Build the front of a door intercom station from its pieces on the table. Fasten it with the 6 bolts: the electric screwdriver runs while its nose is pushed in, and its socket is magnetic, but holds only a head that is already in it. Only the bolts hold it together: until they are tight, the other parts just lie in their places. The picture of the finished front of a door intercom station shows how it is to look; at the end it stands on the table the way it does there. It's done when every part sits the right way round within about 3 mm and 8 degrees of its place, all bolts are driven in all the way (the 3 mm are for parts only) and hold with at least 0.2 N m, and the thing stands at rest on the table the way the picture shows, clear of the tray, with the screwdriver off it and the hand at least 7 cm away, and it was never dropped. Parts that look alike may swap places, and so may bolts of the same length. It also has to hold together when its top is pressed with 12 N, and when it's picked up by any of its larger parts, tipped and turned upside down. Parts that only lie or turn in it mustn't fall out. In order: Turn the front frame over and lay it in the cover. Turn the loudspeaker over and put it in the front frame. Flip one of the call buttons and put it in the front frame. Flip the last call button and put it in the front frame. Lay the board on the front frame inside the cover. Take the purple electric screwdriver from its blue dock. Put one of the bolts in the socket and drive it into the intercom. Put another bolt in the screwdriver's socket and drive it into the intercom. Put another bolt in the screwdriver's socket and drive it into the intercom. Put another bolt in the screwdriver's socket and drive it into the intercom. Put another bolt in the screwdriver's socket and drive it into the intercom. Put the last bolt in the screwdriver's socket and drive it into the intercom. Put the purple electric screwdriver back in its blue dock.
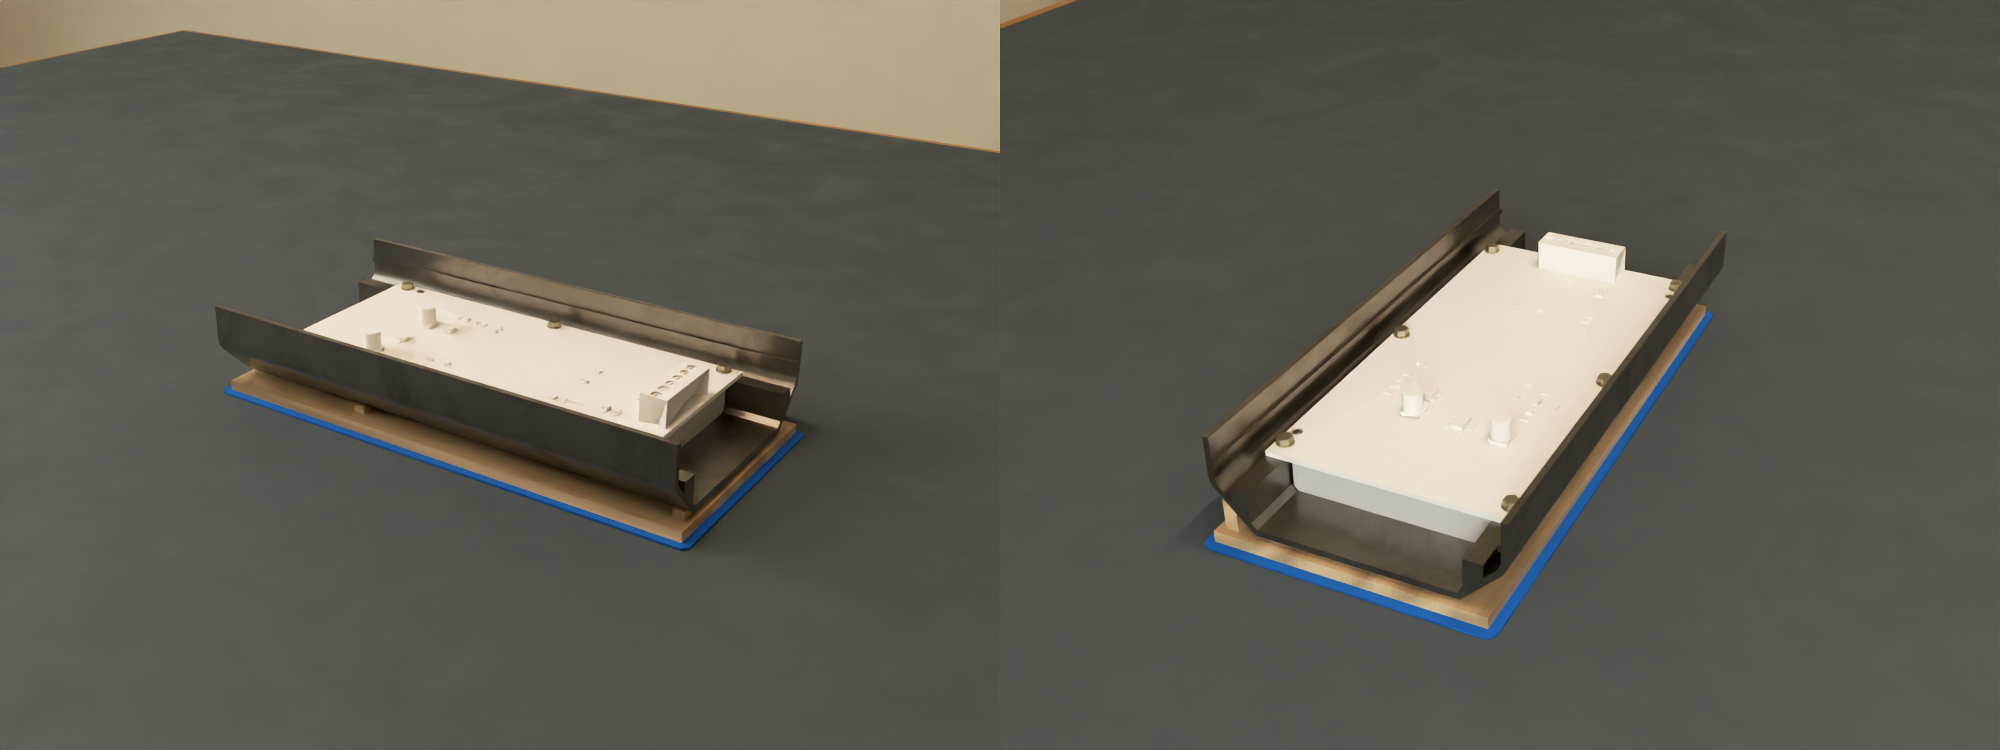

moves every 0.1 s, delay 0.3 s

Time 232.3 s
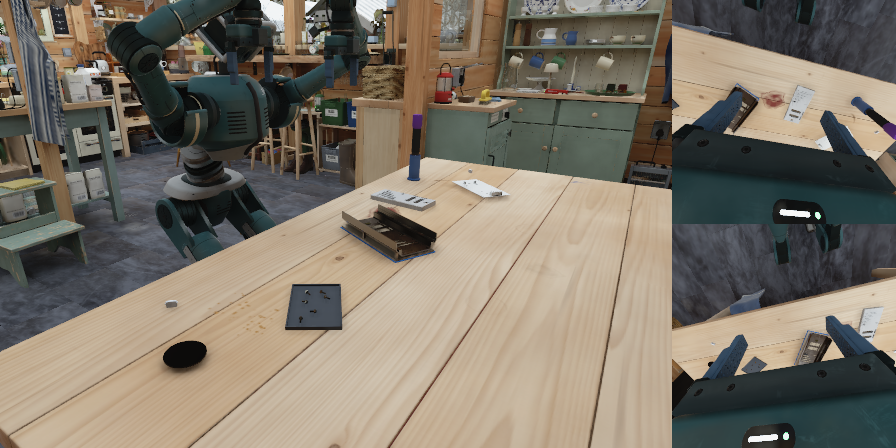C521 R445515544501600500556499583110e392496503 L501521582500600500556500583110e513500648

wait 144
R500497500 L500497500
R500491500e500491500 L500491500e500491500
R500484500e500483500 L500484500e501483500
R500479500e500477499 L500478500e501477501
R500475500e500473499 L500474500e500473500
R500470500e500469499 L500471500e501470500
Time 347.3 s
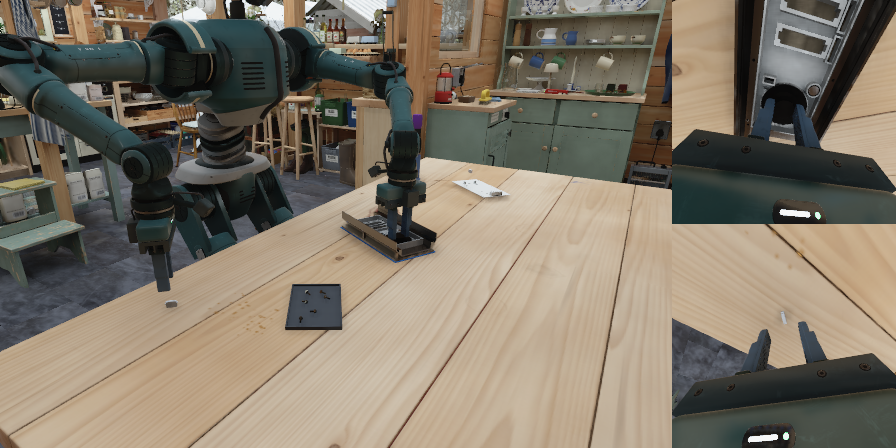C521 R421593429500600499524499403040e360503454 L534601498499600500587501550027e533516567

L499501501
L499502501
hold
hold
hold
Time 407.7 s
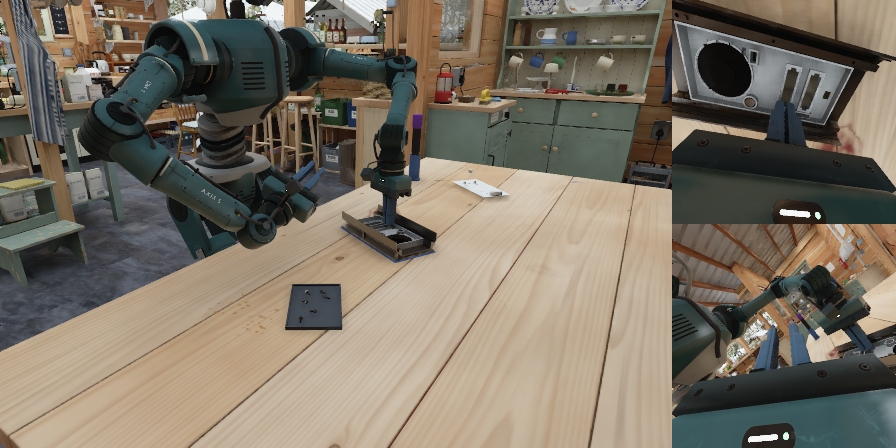C521 R487557491552463577582547467016e403528442 L531600518499600499451500587002e543512585

L500482500
L500489500
L500495500
hold
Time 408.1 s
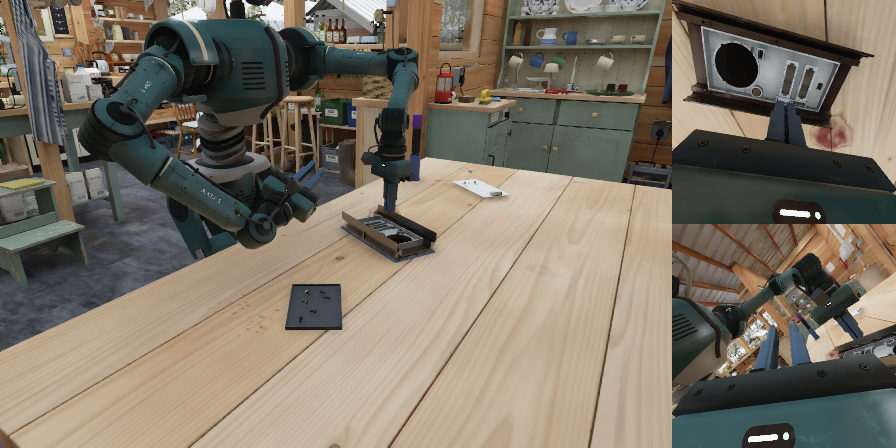C521 R487557492552463577582547467016e403528442 L531590518499600499451500587002e544506587

hold
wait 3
B500502500
B500507500
B500514500
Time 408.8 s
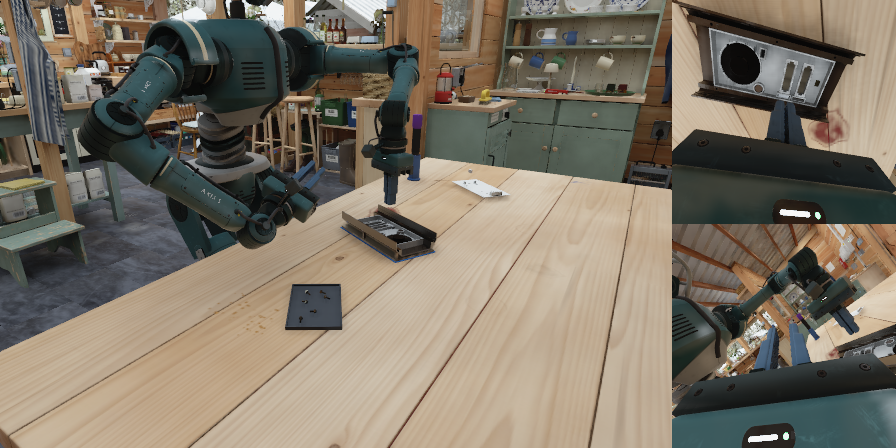C521 R487557492552463577582547467016e403528442 L531587518499600499451500587002e544505588

B500520500
B500525500
B500529499
B500532499
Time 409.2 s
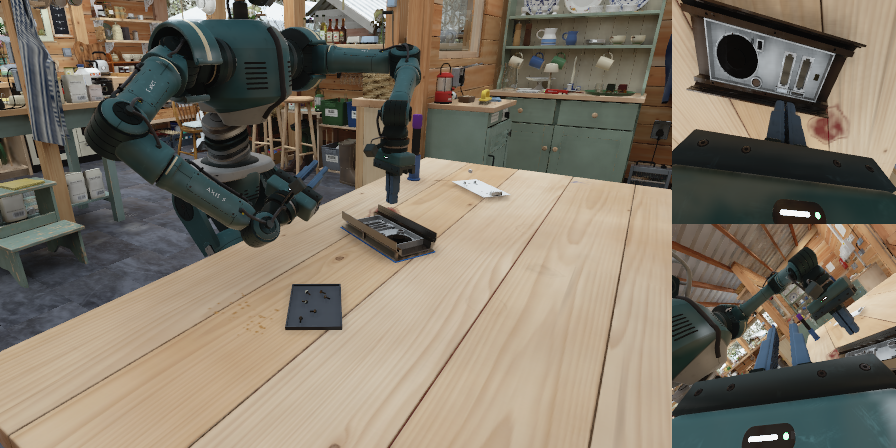C521 R489557495552463577582547467016e404528445 L533587521499600500451500587002e546505590

B500533500
B501534500
B501534500
B500533499
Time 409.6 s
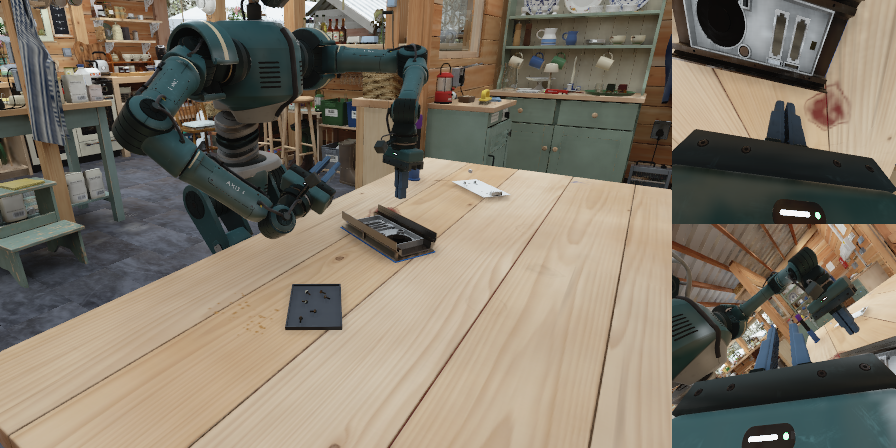C521 R496557506552463577582547467016e411528455 L540587532499600499451500587002e553505600

B500529499
B500525500
L500500499 B500520500
B500514500
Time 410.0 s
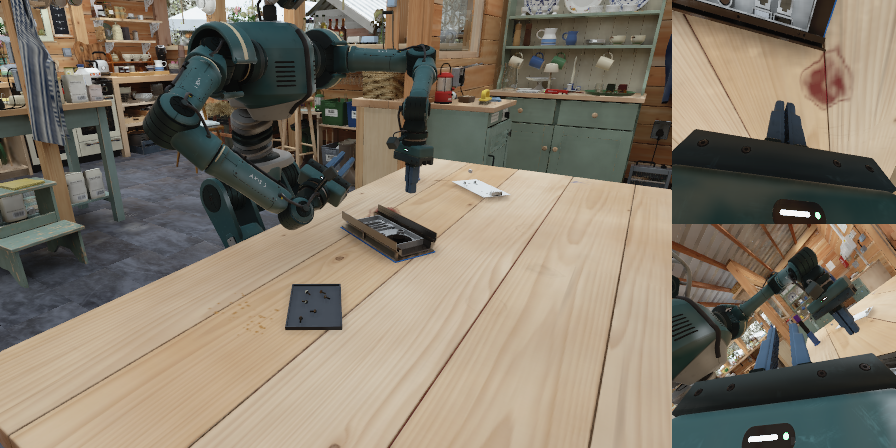C521 R505557518552463577582547467016e419528467 L548587544499600499451500587002e561505612

B500508500
hold
hold
hold
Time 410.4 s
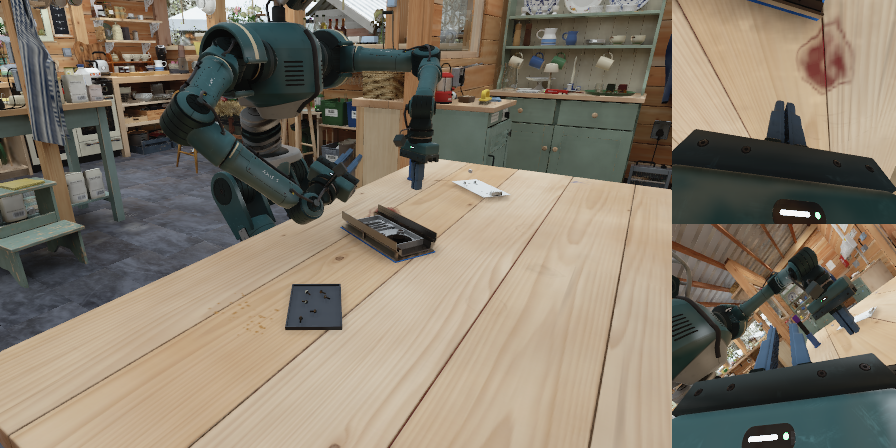C521 R509557525552463577582547467016e424528475 L553587551499600499451500587002e566505620

hold
hold
hold
hold
hold
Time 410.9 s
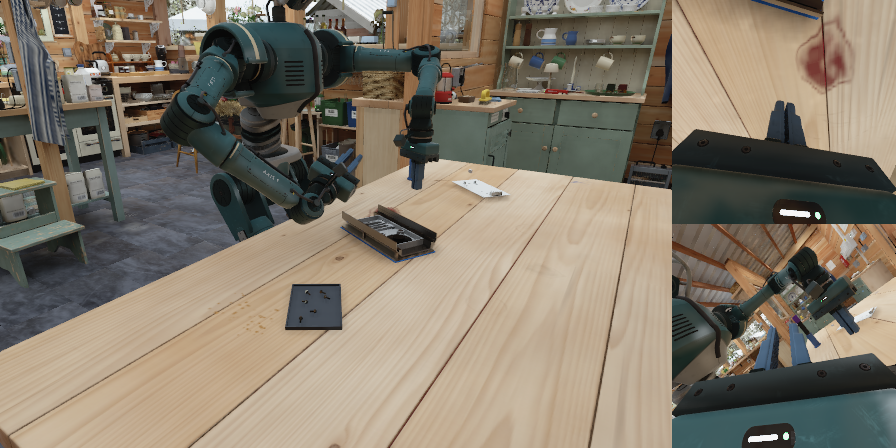C521 R509557525552463577582547467016e425528475 L553587551499600499451500587002e567505620

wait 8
L501500501500499500500
L503500506500496500500
L507500512500492500500
L513501520500486500500
L519502529500480500500
L523501537500475500500
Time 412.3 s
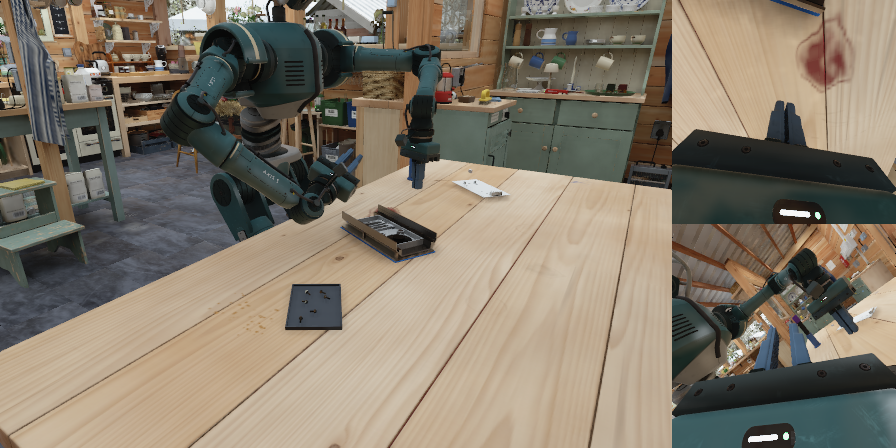C521 R509557525552463577582547467016e425528475 L554587553499600499448500585002e567505622

L526501542500471500514
L526500543500469500500
L527499544501468500525
L527500544501469500500e497495541
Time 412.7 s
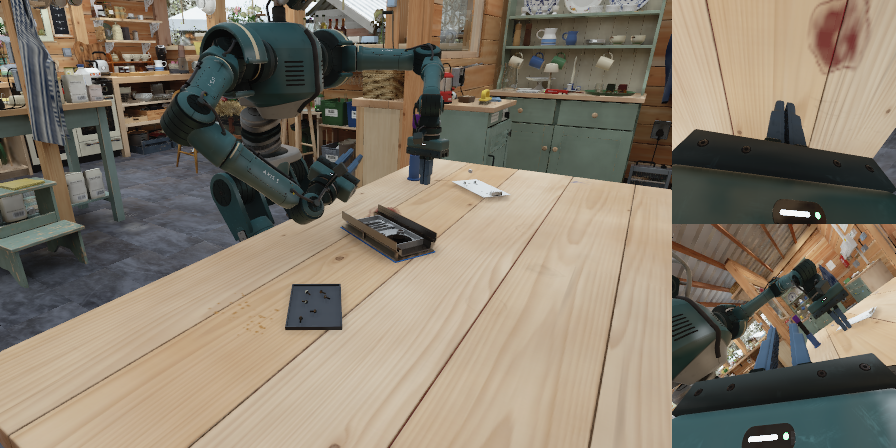C521 R509557525552463577582547467016e425528475 L562587567499600499423500564002e570504634

L528502545500469500521
L528503545500469500500
L527502544501469500500
L527500543501469500500
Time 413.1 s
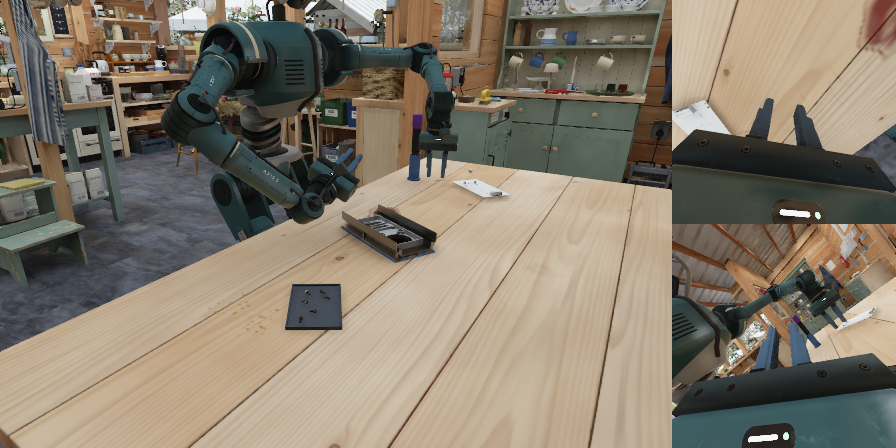C521 R509557524552463577582547467016e425528476 L574587586500600499402500520034e570503653

L528499544500469500500
L528500544500469500500
L527501544500469500500
L527502545501469500500
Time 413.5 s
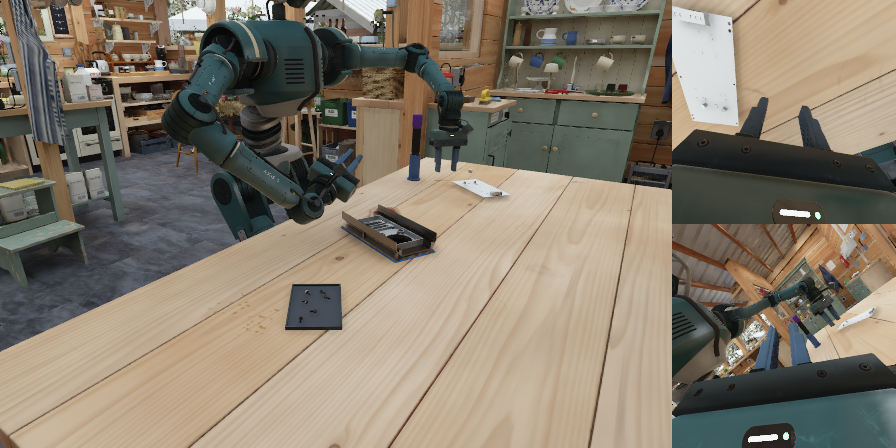C521 R509557525552463577582547467016e425528476 L586588606500600499404500473044e566503670

L527502545501469500500
L527502545500468500500
L527502545500468500500
L528501545500469500500
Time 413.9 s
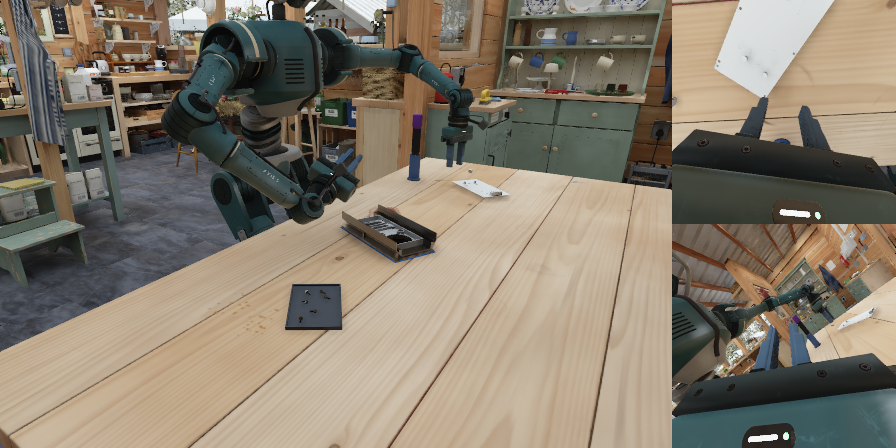C521 R509557525552463577582547467016e425528476 L598588626500600499427500432044e560504682

L528500545501469500500e496498506
Re498503499 L528500544501469500500
L527502541500470499500e501502499
Re499501500 L523505539500472499500
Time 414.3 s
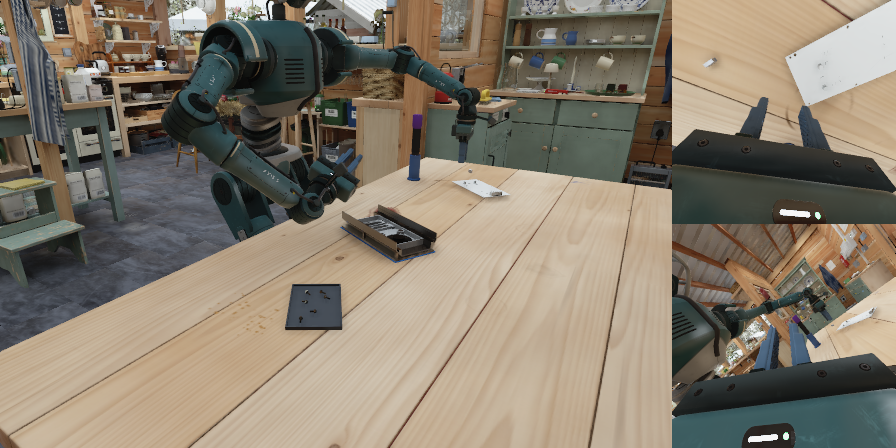C521 R509557525552463577582547467016e425528476 L610589646500600499468499405044e556504689

L519507534500476500500e504502494
L515510527501482500500
L513509518501488499500
L506510509500494500500
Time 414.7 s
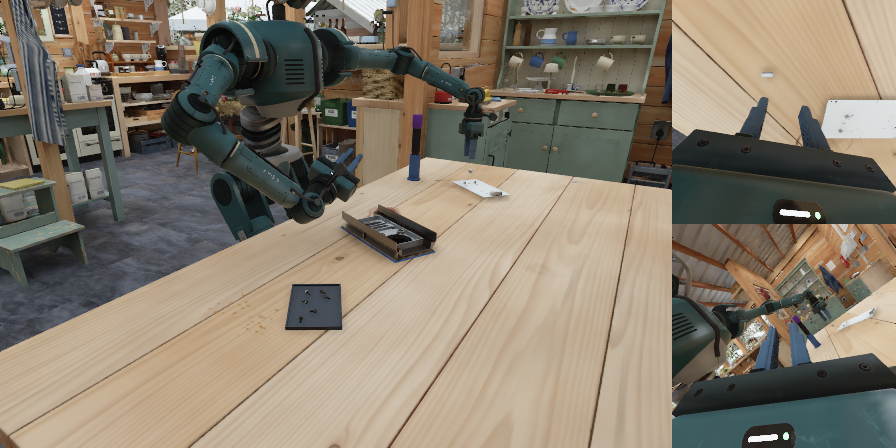C521 R509557525552463577582547467016e425528476 L621590664500600499512499401044e556505689

L502507503500498500500
L500504501
hold
hold
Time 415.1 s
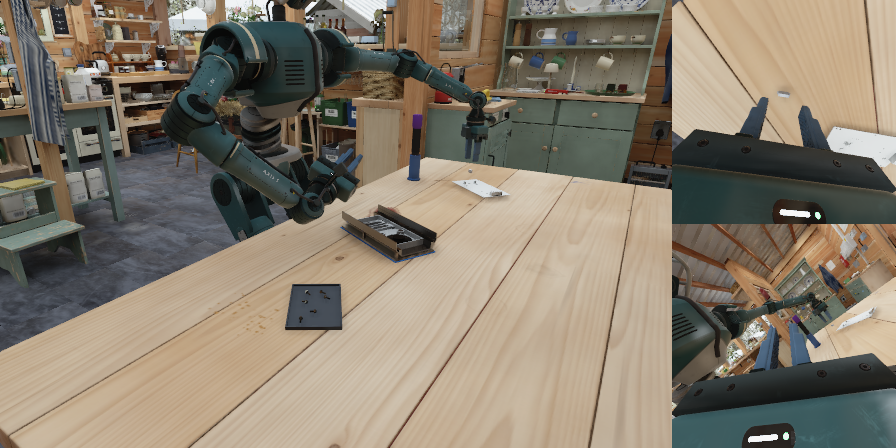C521 R509557525552463577582547467016e425528476 L625594670500600499527499404044e558508685

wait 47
L500501500500499500488
L499503500
L498507500500499500484
L497511500500498500500
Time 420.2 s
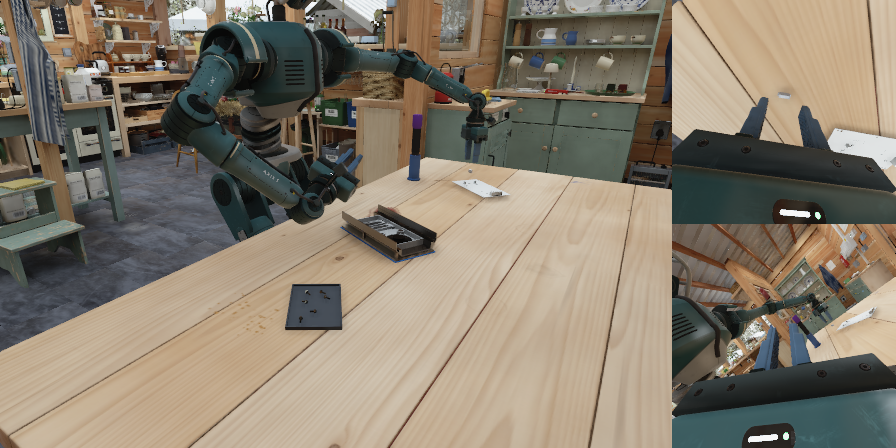C521 R509557525552463577582547467016e425528476 L625595671500600500527500404044e558508685

L497513499500498500500
L497513499500498500500
L498512499
L499511500
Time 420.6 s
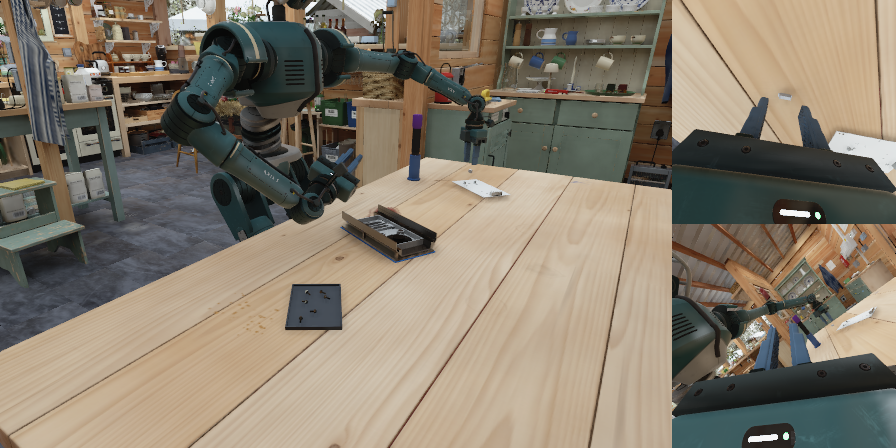C521 R509557525552463577582547467016e425528476 L624598671500600500530500404039e558509685

L500508500
L500505500
L500503500
hold
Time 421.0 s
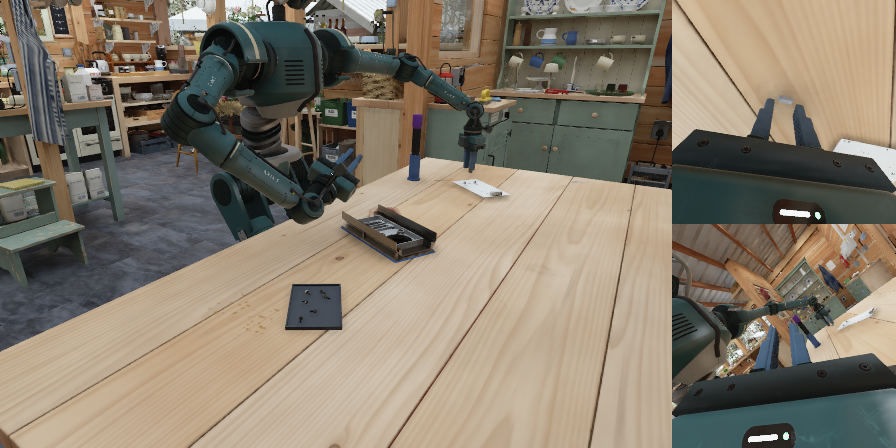C521 R509557525552463577582547467016e425528476 L624603670500600500531500405028e559511683

hold
L500500500500500500472
hold
hold
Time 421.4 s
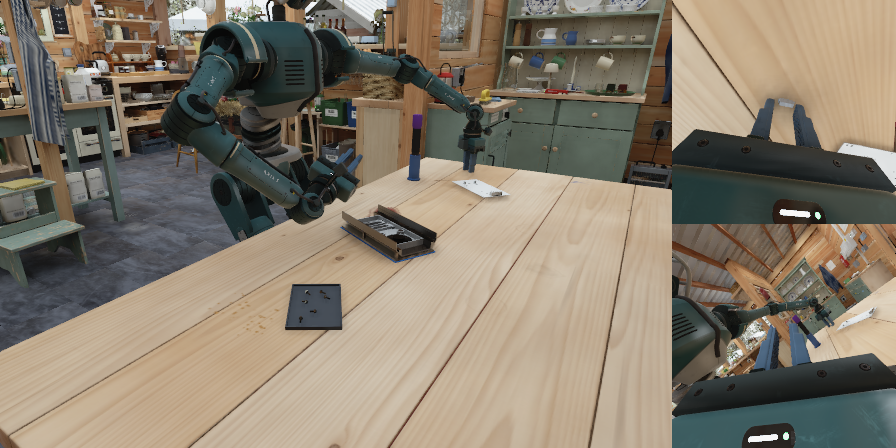C521 R509557525552463577582547467016e425528476 L624605670500600500531500405028e559512683

hold
hold
hold
hold
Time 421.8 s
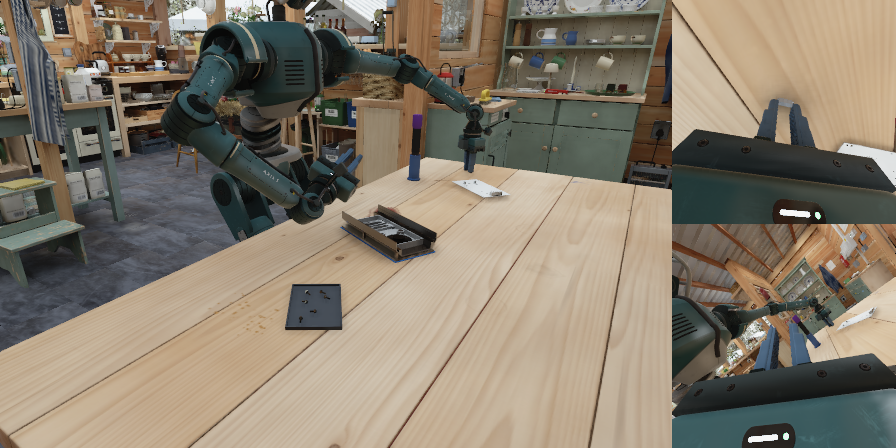C521 R509557525552463577582547467016e425528476 L624605670500600500531499405017e559512683

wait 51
R499500500499500500500 L500498500
R498499499496499500500 L500495500
R496498498492497501500 L500490500
R493498497486495501500 L500484500
R490498495480493501500 L500478498
R487497492475491502500 L497476494
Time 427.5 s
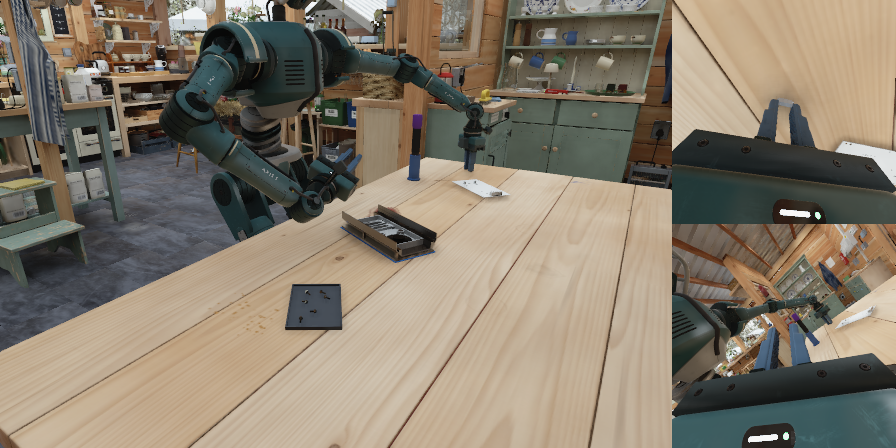C521 R508557524551467579582545466016e424527475 L624603670500600500531500405017e559512683

R485497491472490502500 L493477487500499501500
R484497489470490502500 L487481480500499502500
R483497488469490502500 L482486472500499503500
R483497487469490502500 L477493465500499503500
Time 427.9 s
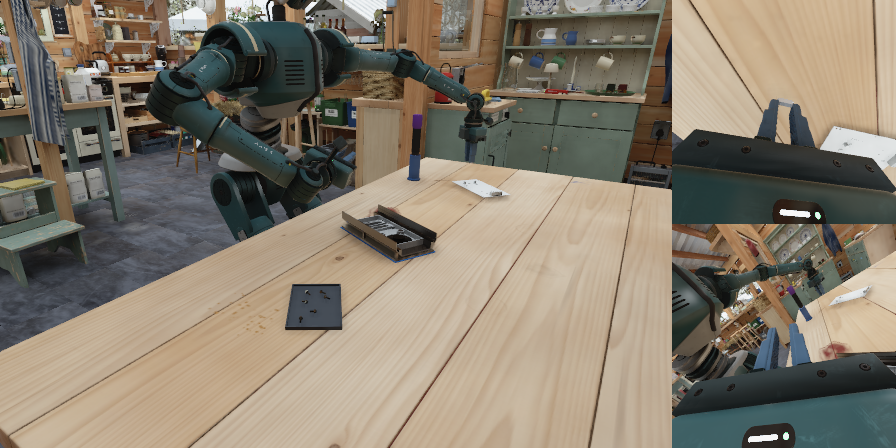C521 R504555521542495591586535463016e420518473 L623594668501600500531500405017e557508687

R483496486470490503500 L473498460500498504500e502495498
R484496486470489503500 L471501457499498504500
R484497485470489502500 L471502456499498504500
R484496484470490502500 L470502457500498504500
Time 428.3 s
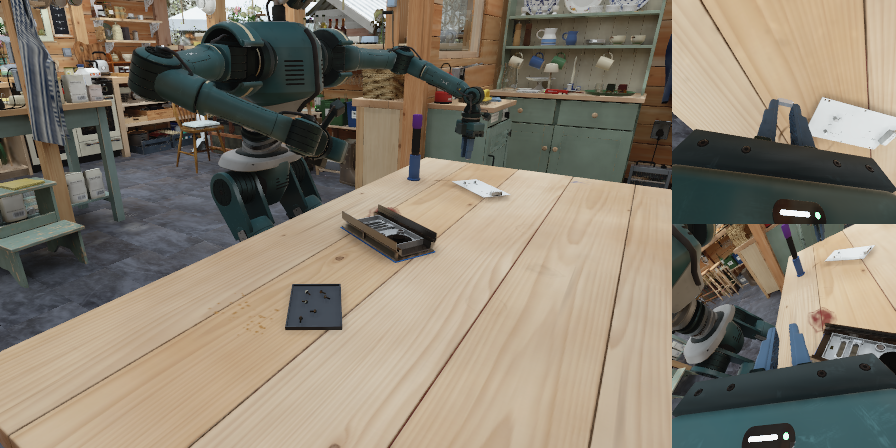C521 R497553516528539588591520463016e412507473 L614589655497600500533501406017e556505689

R484495483470490502500 L470501458500498503500e508497487
R484494482470489503500 L470500458500499502500
R485494481470489503500 L470501457500499502500
R485494481470490502500 L471501457501498502500
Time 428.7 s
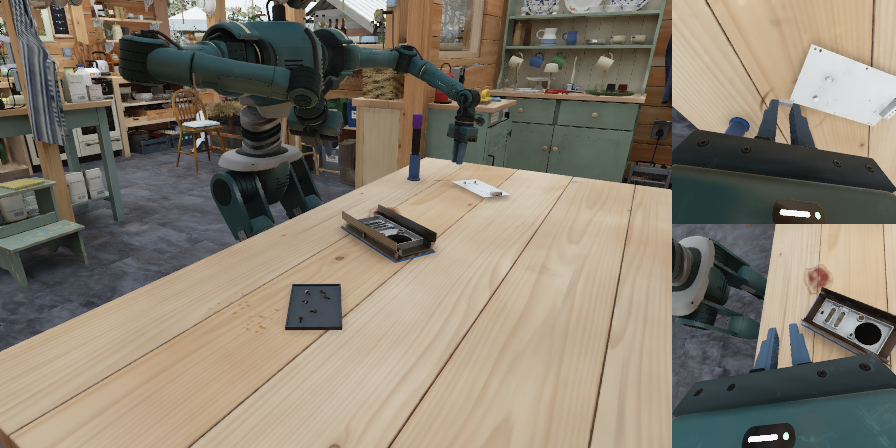C521 R490551510514575565595508471016e408501474 L601589636491600499536503407017e558504686

R486492482472491502500 L472500456e513498474
R488493484476492502500 L472500457501499501500
R491494488481493502500 L471500458501498501500
R494496492487495501500 L471500458
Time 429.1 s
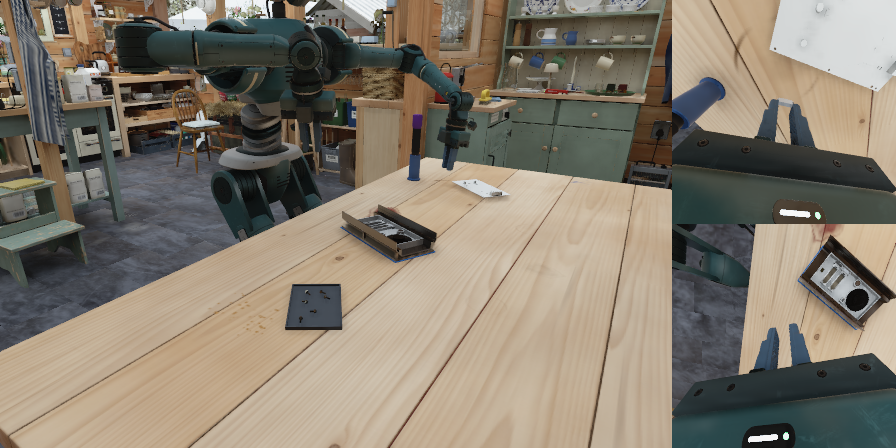C521 R483547502504596526599500484016e407496474 L588590617489599500538504408017e562504679

R496498495492497501500 L470499459501499500500e509498466
L470499460501499500500
L471500459500499499500
R500501500500500500500 L471500457500498499500e505501460
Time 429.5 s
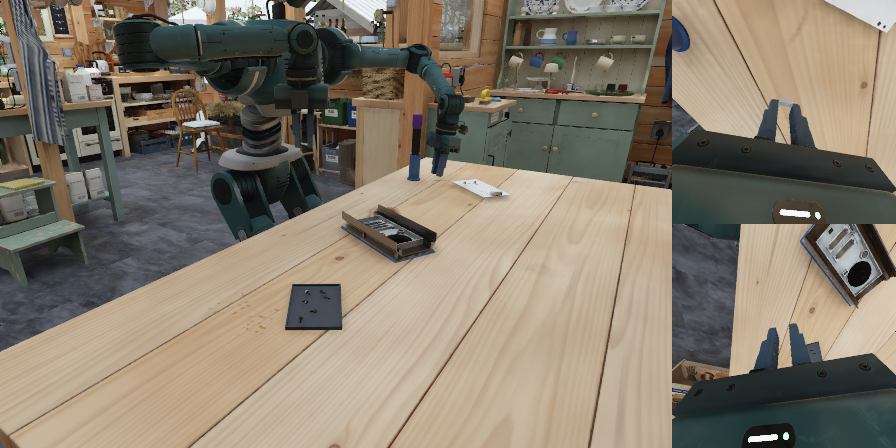C521 R480545498501600501600499493016e407495474 L576590598488599501540506409017e567503666

Re500503501 L472498456500498499500
R500499500 L470497456501499499500
L470498455501499498500
L471501456500498498500
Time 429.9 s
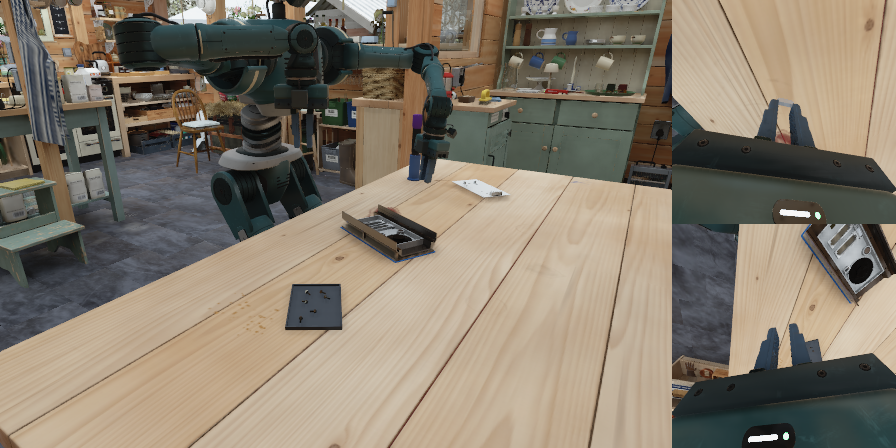C521 R479546497501600499600499494016e407494474 L563590579489599502542506410017e570503649

L472501456499498498500
L472500457499499498500
L471499456498499497500e484501455
Re499500500 L472500457498498497500
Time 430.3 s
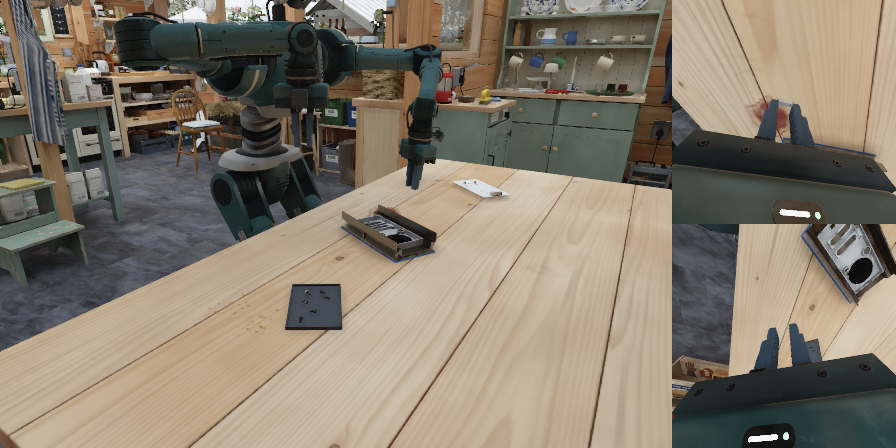C521 R479545497501600499600499494016e408494475 L550589560492600503545507411017e569504628

L473500457499498497500
L474501459499498497500
L477505464498499498500
L482508472498499498500
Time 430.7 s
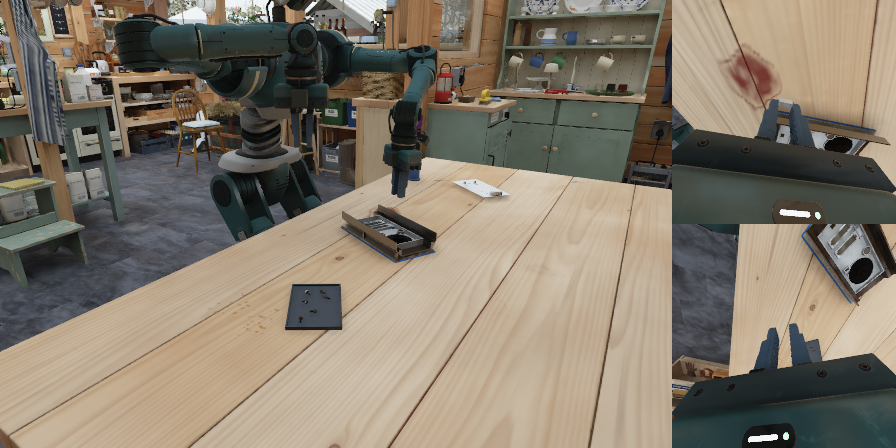C521 R480545497501600499600499494016e407495475 L538589540496600501547503412017e562505609

L487512481
L493514490
L498513496
L500510499
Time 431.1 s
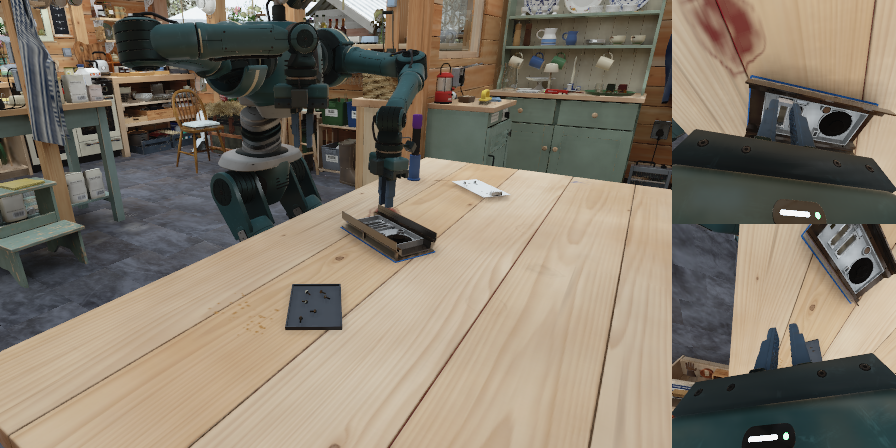C521 R479545497501600499600499494016e407494475 L528592526499600500549500413017e552508594

L500506500
hold
L500501501
hold
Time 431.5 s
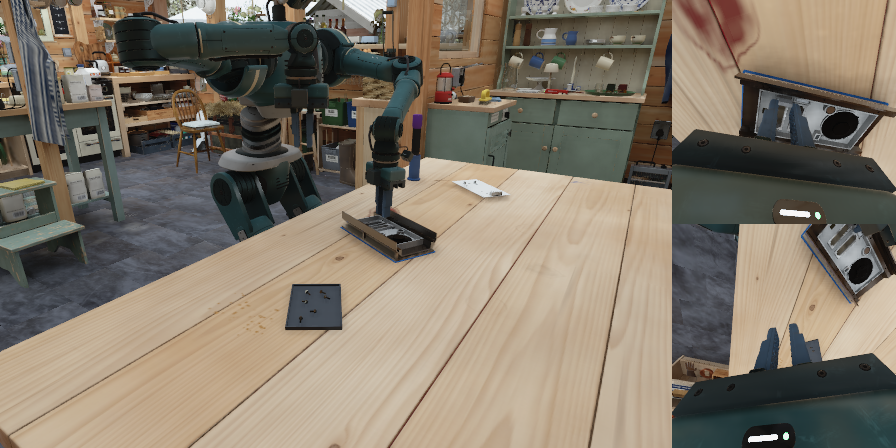C521 R479545497501600499600499494016e407494475 L527597524499600500549500413017e548512591

L500500500
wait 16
L500501500
L500502501500500499500
L499503501
L499503500
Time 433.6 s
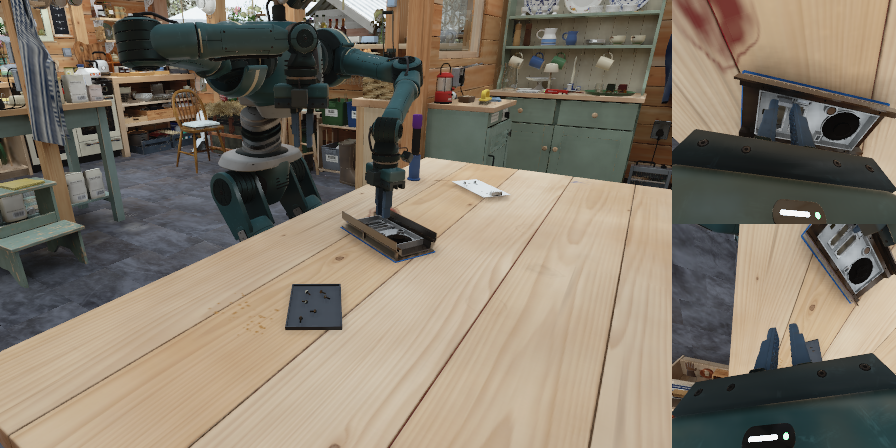C521 R479545497501600499600499494016e407494475 L527597524499600500549500413017e548513591

L500504500
L500504501
L500503500
L500502500
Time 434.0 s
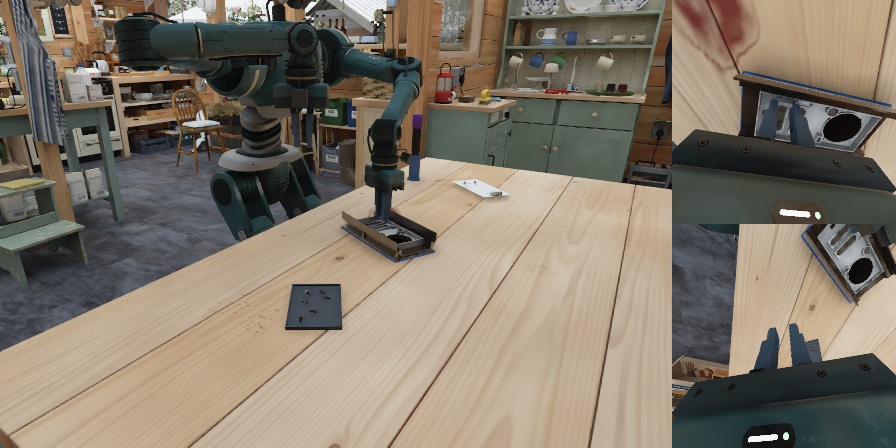C521 R479545497501600499600499494016e407494475 L527598524500600500549500413017e548513591

L500503500
L500503500
L500503500
L500502500
